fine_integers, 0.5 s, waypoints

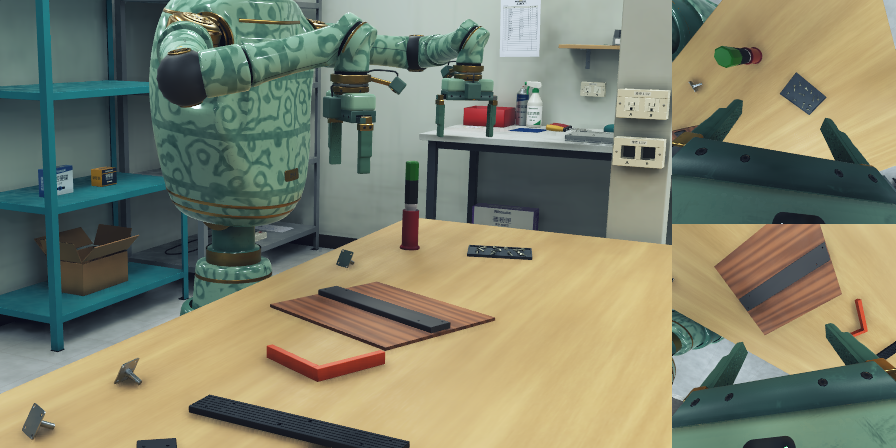R 434 -305 281, 0 0 -100, 77 -64 0, 110. L 437 306 282, -1 -1 -100, 76 65 -1, 110. Base. Camera 1146 -1787 502, -44 88 -20, 89 45 2
43438,-30521,28090,-28435,-13296,19,11000,43665,30595,28172,-13209,-28475,156,11000,0,0,0

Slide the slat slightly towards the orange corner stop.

43379,-30522,28112,-28434,-13293,19,11000,43601,30587,28199,-13202,-28475,157,11000,-1946,1,0
